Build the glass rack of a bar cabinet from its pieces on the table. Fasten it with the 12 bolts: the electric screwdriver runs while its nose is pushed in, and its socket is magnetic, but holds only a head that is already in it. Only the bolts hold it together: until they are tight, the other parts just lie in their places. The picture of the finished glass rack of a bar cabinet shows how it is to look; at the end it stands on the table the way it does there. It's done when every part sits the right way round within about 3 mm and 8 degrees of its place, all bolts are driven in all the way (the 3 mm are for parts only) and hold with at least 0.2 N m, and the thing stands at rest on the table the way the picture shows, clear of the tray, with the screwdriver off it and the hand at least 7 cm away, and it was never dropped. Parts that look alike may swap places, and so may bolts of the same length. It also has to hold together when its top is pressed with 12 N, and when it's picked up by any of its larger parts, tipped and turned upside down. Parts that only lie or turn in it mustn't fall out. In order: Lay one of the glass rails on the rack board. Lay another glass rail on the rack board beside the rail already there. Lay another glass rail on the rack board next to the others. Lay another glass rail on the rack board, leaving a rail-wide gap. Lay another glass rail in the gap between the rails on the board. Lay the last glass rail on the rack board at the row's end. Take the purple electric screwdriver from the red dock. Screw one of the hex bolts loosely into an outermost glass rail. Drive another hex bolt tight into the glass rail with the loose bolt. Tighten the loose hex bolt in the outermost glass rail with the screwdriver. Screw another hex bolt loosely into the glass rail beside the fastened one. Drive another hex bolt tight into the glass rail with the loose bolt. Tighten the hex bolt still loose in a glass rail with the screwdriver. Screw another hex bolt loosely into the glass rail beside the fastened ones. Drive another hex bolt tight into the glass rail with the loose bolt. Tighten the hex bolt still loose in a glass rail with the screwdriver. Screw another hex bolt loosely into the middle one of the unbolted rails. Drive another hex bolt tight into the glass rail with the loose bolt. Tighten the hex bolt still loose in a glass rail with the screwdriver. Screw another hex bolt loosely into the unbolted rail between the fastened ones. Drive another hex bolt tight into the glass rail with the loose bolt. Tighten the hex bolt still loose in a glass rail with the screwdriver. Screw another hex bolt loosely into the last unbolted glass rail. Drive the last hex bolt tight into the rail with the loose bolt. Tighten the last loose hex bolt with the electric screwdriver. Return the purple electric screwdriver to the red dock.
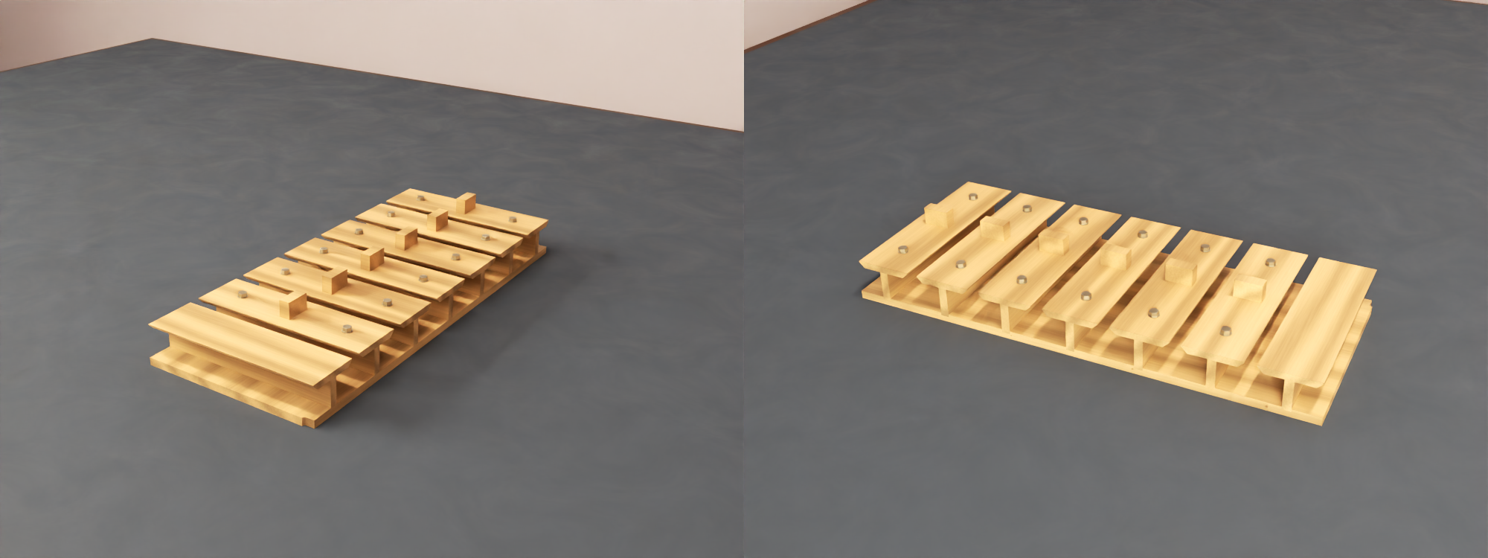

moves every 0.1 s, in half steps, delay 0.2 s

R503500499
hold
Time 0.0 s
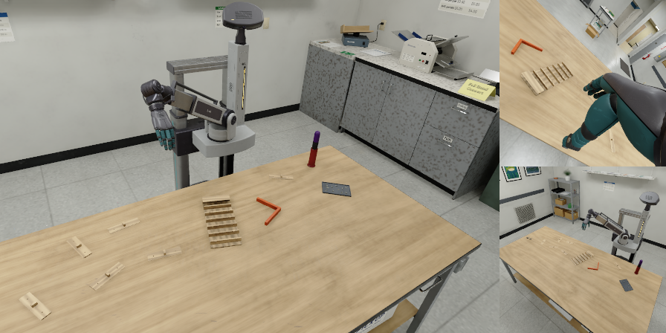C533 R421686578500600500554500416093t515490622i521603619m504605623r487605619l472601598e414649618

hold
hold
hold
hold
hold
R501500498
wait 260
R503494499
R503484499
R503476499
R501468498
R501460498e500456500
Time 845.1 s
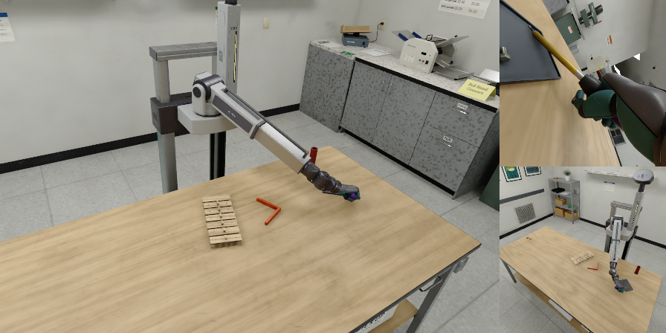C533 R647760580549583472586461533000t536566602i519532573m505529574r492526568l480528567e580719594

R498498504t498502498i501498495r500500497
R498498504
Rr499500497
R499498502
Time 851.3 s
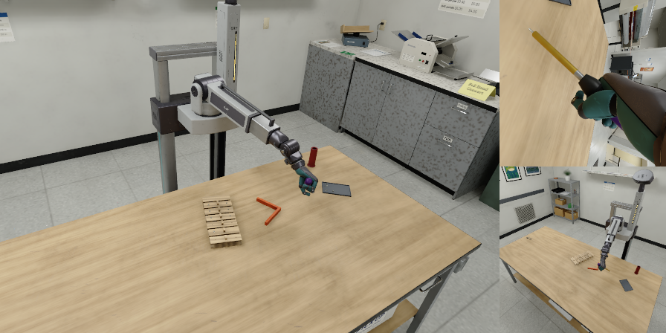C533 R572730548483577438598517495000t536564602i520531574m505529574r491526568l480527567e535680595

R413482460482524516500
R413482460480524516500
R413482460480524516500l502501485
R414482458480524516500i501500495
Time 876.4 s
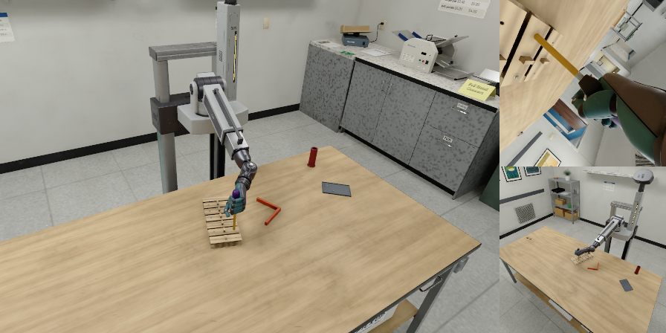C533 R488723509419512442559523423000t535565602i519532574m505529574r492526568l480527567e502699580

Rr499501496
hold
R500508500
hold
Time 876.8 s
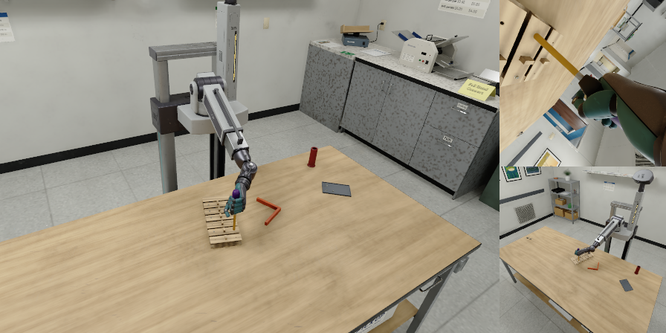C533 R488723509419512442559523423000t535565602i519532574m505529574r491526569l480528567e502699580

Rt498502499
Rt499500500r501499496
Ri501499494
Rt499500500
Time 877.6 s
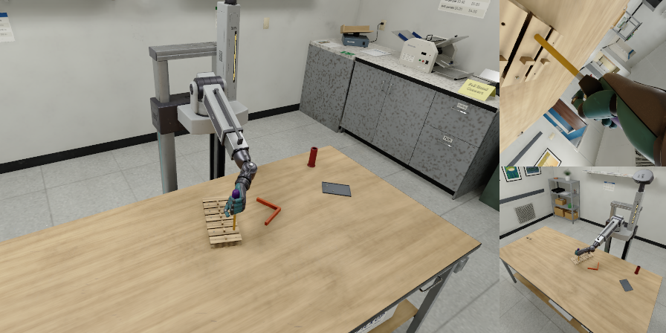C533 R488723510419512442559523422000t536564602i519532574m505529574r492526569l480528567e502699580

hold
Rl502501485
hold
hold
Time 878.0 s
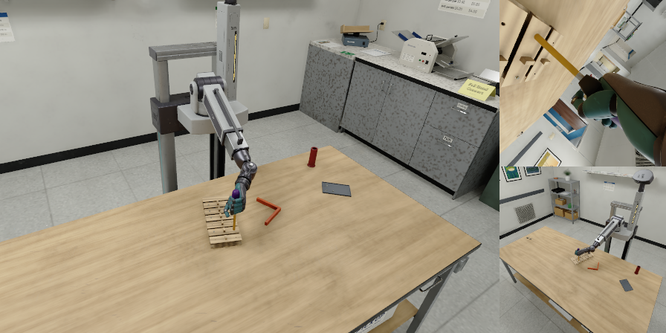C533 R488723510419512442559523422000t536564602i519532574m505529574r492526568l480528567e502699580

hold
hold
Rl503501485
hold
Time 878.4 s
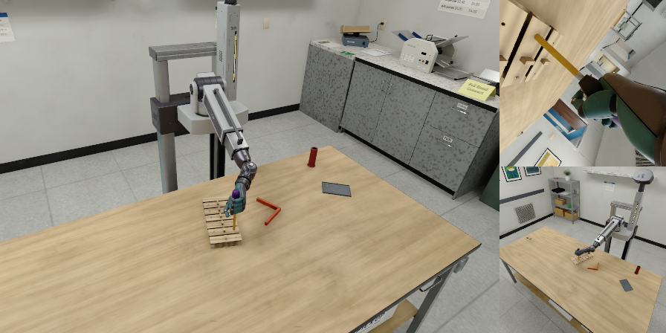C533 R488723510419512442559523422000t536564602i519532574m505529574r492526568l479528567e502699580

hold
hold
hold
hold
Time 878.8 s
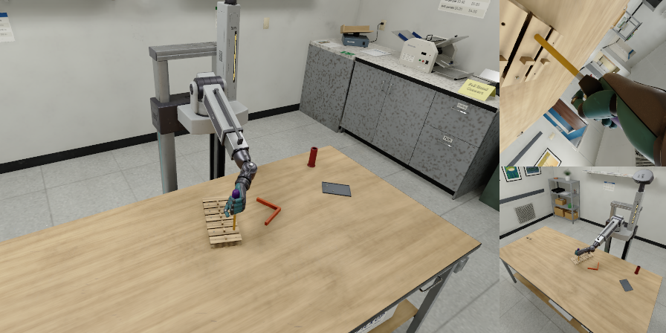C533 R488723510419512442559523422000t536564602i519532574m505529574r492526568l480528567e502699580

hold
hold
hold
hold
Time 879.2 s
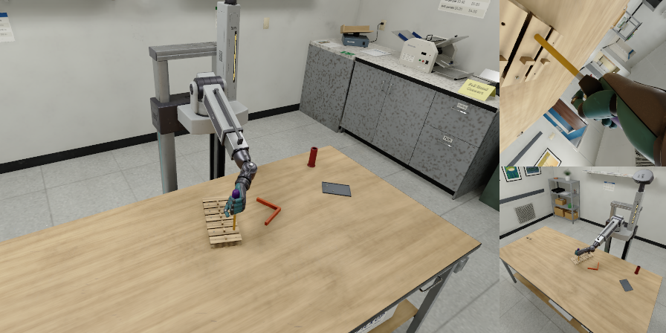C533 R488723510419512442559523422000t536564602i519532574m505529574r492526568l480528567e502699580

hold
hold
Rr500500495
hold
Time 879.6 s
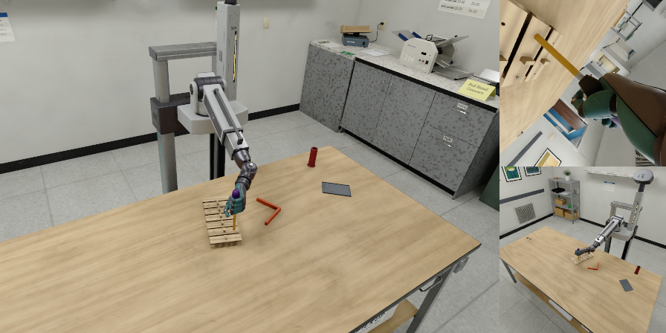C533 R488723510419512442559523422000t536564602i519532574m505529574r492526568l480528567e502699580

hold
hold
Ri501499493
hold
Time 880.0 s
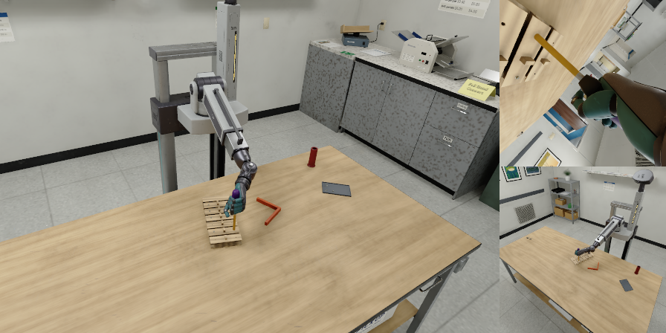C533 R488723510419512442559523422000t536564602i519532574m505529574r492526568l480528567e502699580

hold
hold
Rl502500484
hold
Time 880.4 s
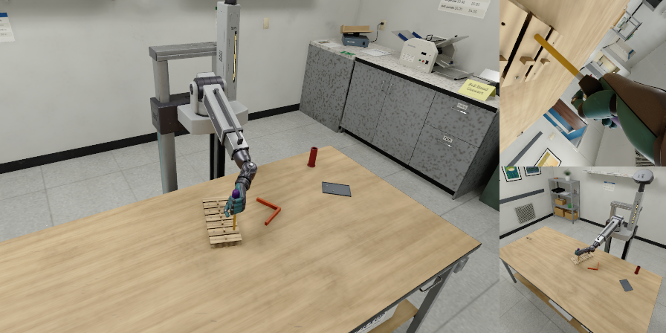C533 R488723510419512442559523422000t536564602i519531573m505529574r492526568l480528567e502699580

hold
hold
Rl503501485
Rr500500496
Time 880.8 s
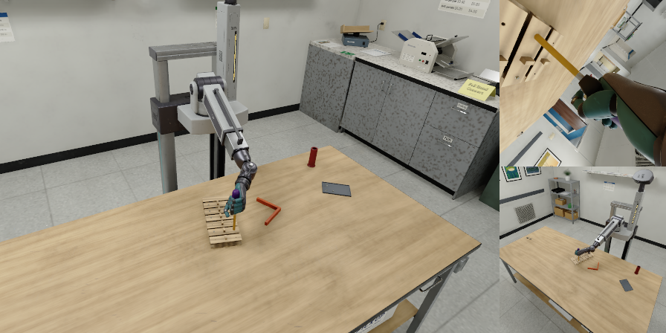C533 R488723510419512442559523422000t536564602i519531573m505529574r492526568l479527567e502699580

hold
Ri501499494
hold
R501504498
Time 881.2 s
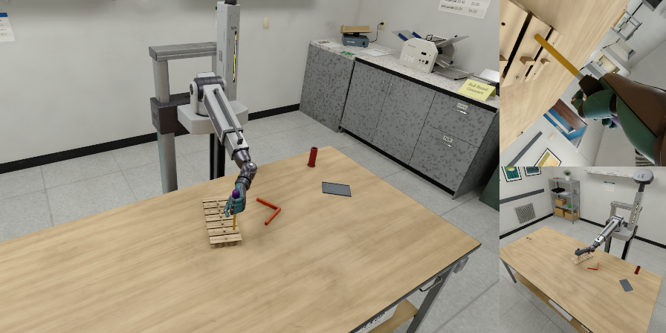C533 R488723510419512442559523422000t536564602i519531573m505529574r491526568l480527567e502699580

R502500496501502503500
R500498489506502502500
R498504478517502501500
R498508469526502500500l503501485
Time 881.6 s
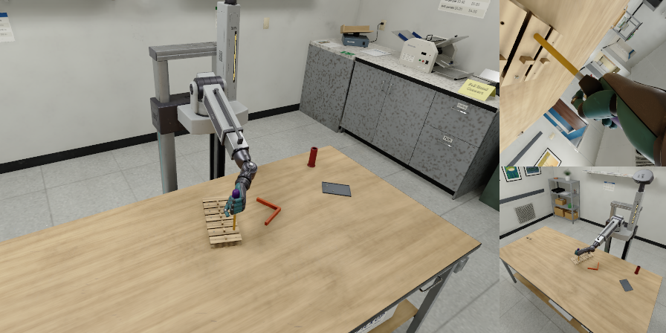C533 R488723509419512443558524422000t536564602i519531573m505529574r491526568l480527567e502698579

R497512464530502500500
R497514464532502500500t498502499
R497518464532504500500t497502499
R498516469529504499500t498502499
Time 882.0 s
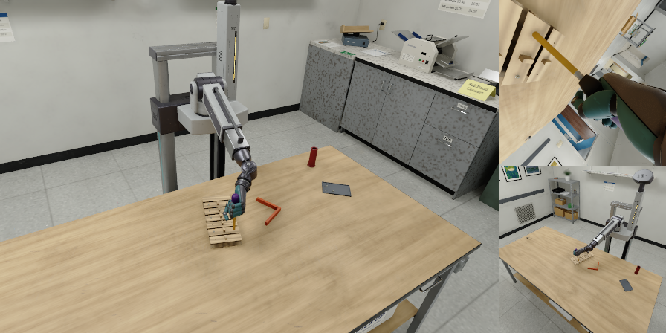C533 R487725503418524448557539428000t536564602i519531573m505529574r492526568l480527567e503692568

R500514478522502500500t498501499
R499508487515502500500
R499502493t498502499
R501496498503500499500
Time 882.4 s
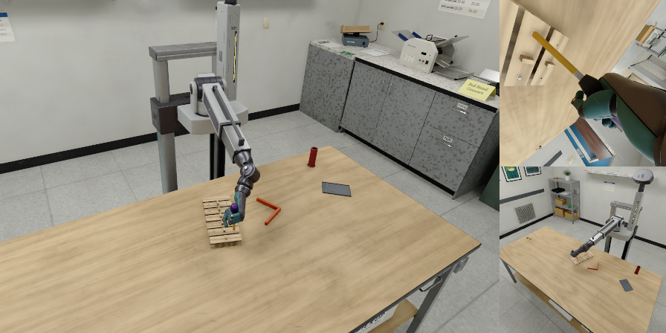C533 R487728498417533455555552435000t536564602i519531573m505529574r492526568l480527567e504689557

R500486500t499501500
R500482500
Rl502501486
R501496498
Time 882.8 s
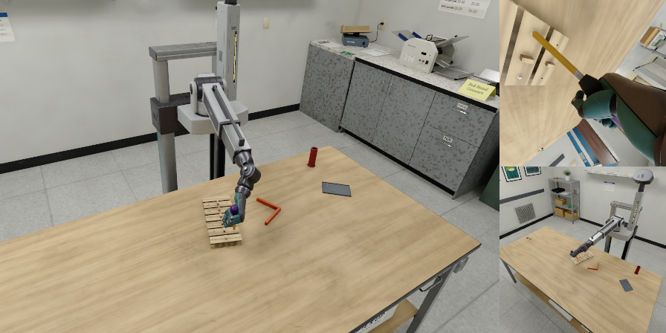C533 R487727497417534456555553436000t536564602i519531573m505529574r492526568l480527567e504687557

Rt498502499
Rt497502499
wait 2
Rl503501486
Rt497503499
Ri500499494
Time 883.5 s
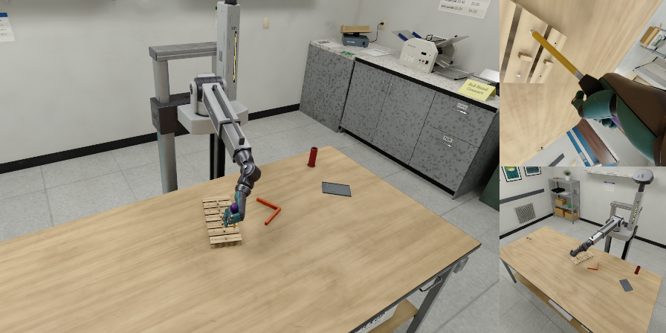C533 R487726497417534456555553436000t534565602i519532573m505529574r491526568l480528567e504686557

Rr501500497
Rt497503499l502501486
Ri501499494
hold
hold
Rr499499496
hold
Ri502499494
hold
Rt498503498
hold
Rr500500497
hold
Rt497503498
hold
hold
hold
Rl502501487
hold
hold
Rr500501496
hold
hold
hold
Rt498503499i502499494r500500496
hold
hold
Rt497503499
Rl502501486
hold
hold
Rt498503498
Rr500499496
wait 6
Rt498503498
R496492500500502500500
R487476505495506502500r500500496
R475466513488512504500
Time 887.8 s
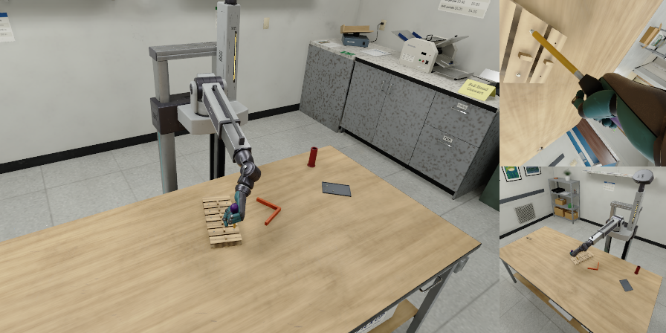C533 R486725497416534457555553436000t535566601i519532574m505529574r492526568l480528567e504686557

R454470527476522505500t499502499
R437478537466530508500i501498494
R432480539459530509500
R437484537459524509500
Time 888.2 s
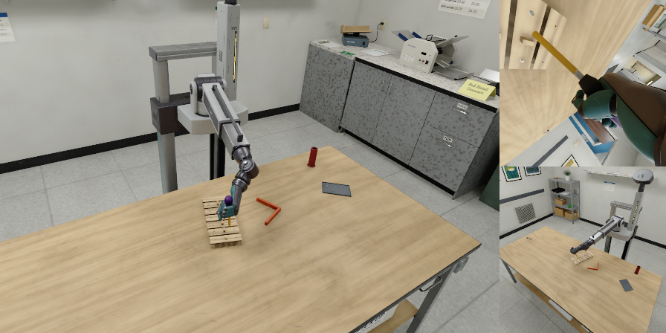C533 R476719503409523465542543420000t536566601i519531574m505529574r492526568l480528567e501687563

R451500529468516509500t498501500
R468514519478510506500
R486518507t498500500
R496516500
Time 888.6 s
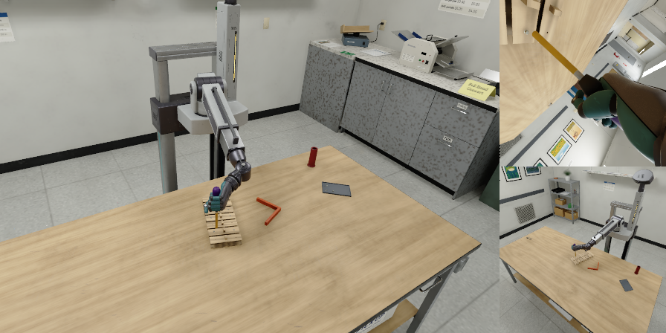C533 R465718510404511473528523407000t536565602i519531573m505529574r492526568l480528567e497695570

Rt498501500i500499494
R500502500
hold
hold
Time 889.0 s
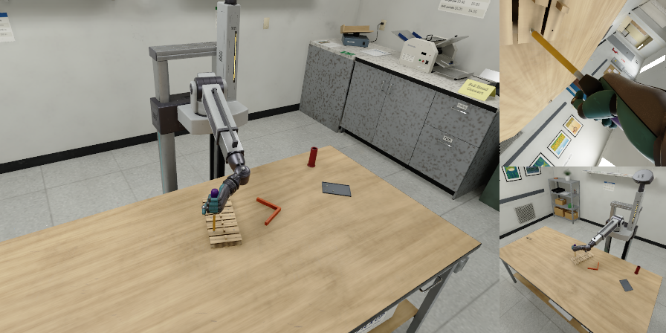C533 R465720510404510474528522407000t536564602i519531573m505529574r492526568l480528567e496697570

Rt498502499
R501500498t498503499i501500494
Rt497503499
hold
hold
Rt497503498
Rl503501486
hold
hold
Rl502501486
Rr499501496
hold
hold
Rt497503499i502499495r500500496
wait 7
Rl502501486
Rr500499496
hold
hold
Rt497504498i501498494
hold
hold
hold
hold
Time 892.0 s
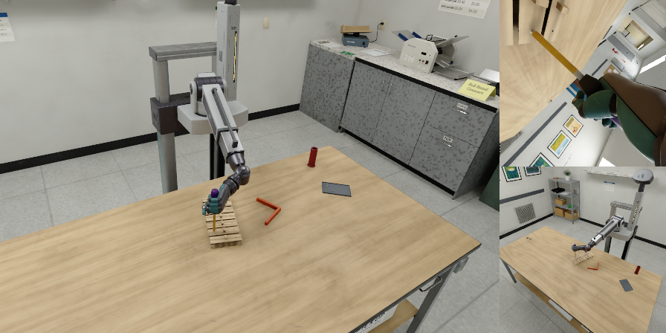C533 R465720510404510474528522407000t535566601i519531574m505529574r492526568l480528567e497698570

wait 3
Ri502498494r501500496
hold
Rt498503498
hold
hold
Rt498503498r500500496
hold
Rr499500496
Ri501499494
hold
R500502500
R501504498
Rt498502498
R501502498
Rt499502499
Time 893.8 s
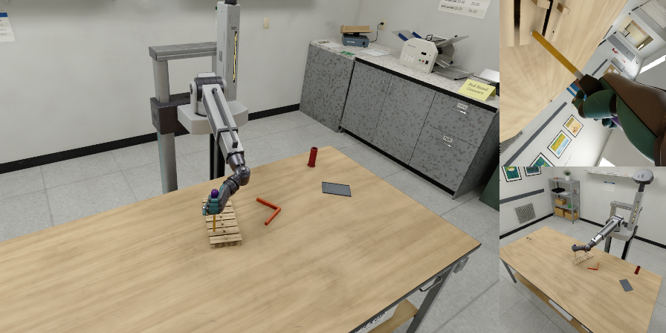C533 R465721510404510474528522407000t535566601i519531573m505529574r492526568l480528567e497698570

R498502499r500500497
R498502499
R501502498
hold
